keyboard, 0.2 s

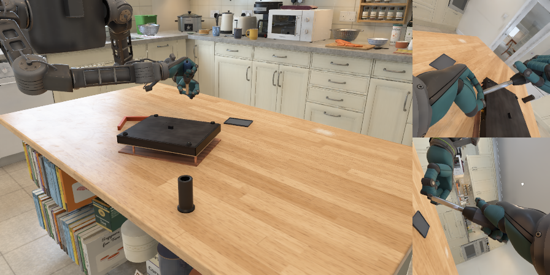R -26 282 1281, 89 46 2, 29 -58 76, 0, tips 66 96 78, 21 32 75, 5 29 62, -11 30 64. L -83 375 1370, -16 38 -91, -98 -20 8, 0, tips 17 -41 106, 19 -54 108, 7 -45 63, -10 -43 56. Base. Camera 521, 0 38 92, 100 1 0

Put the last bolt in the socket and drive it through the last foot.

L> r3 s2
